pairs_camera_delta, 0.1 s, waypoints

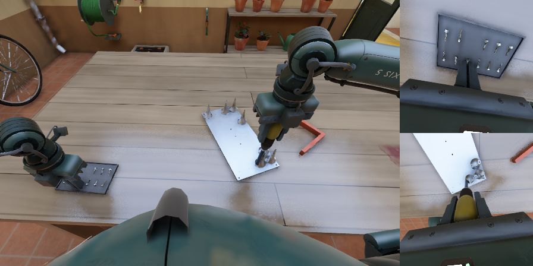R 175 8 437, 0 65 76, 99 -10 8, 35. L -349 145 498, 0 66 75, 100 6 -5, 2. Base. Camera 484, 0 -66 -75

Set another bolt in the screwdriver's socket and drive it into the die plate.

R: position x=+0 y=+2 z=+3 rotation rx=+0.0 ry=+0.4 rz=-0.3 grip=-34 | L: position x=-1 y=+1 z=+1 rotation rx=-0.2 ry=+0.4 rz=-0.1 grip=-2 | base forward=+0 left=+1 turn_left=+0.0
